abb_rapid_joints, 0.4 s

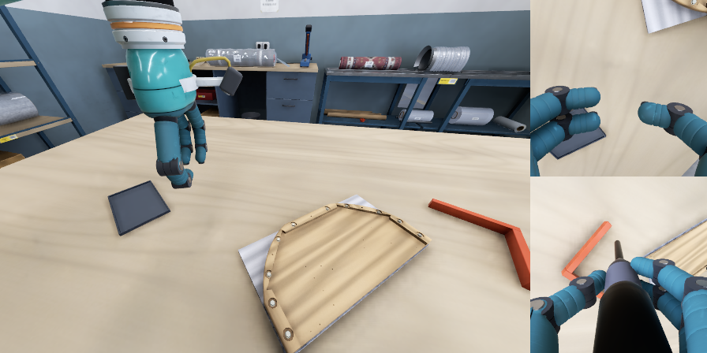R joints 76 78 -79 74 124 -86 -105, 446 -391 178, -21 38 -90, -32 84 43, 19, tips 0 -17 145, 12 18 146, -12 19 145. L joints 61 53 -50 118 76 -101 92, 383 168 151, 0 0 -100, -94 -35 -1, 30, tips 0 24 130, 12 -22 131, -12 -22 131. Torso joints 486. Base. Head 12 36. Camera 194 18 298, 79 16 -59, 20 -98 0
T_ROB_R: MoveAbsJ [76.3,78.4,-79.0,73.7,124.2,-85.8,-104.8], vmax, fine, tool0;
T_ROB_R: g_MoveTo 18.9;
T_ROB_R: Set_thumb [0.0,-17.4,144.5];
T_ROB_R: Set_index [11.5,18.4,146.3];
T_ROB_R: Set_middle [-11.5,18.7,145.3];
T_ROB_L: MoveAbsJ [61.1,52.8,-49.8,118.3,76.4,-101.1,91.9], vmax, fine, tool0;
T_ROB_L: g_MoveTo 29.7;
T_ROB_L: Set_thumb [0.0,24.4,129.7];
T_ROB_L: Set_index [11.5,-22.4,130.6];
T_ROB_L: Set_middle [-11.5,-22.4,130.5];
Set_torso [485.5];
Set_base [0.0,0.0,0.0];
Set_head [11.8,36.0];

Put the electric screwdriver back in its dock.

T_ROB_R: MoveAbsJ [74.9,90.3,-80.8,77.4,122.8,-85.8,-102.6], vmax, fine, tool0;
T_ROB_R: g_MoveTo 4.0;
T_ROB_R: Set_thumb [0.0,11.1,129.0];
T_ROB_R: Set_index [11.5,-8.2,133.7];
T_ROB_R: Set_middle [-11.5,-1.7,136.8];
T_ROB_L: MoveAbsJ [60.9,52.7,-50.0,118.1,76.3,-101.0,91.8], vmax, fine, tool0;
T_ROB_L: g_MoveTo 30.0;
T_ROB_L: Set_thumb [0.0,24.4,129.5];
T_ROB_L: Set_index [11.5,-23.3,130.5];
T_ROB_L: Set_middle [-11.5,-23.4,130.4];
Set_head [11.7,36.0];
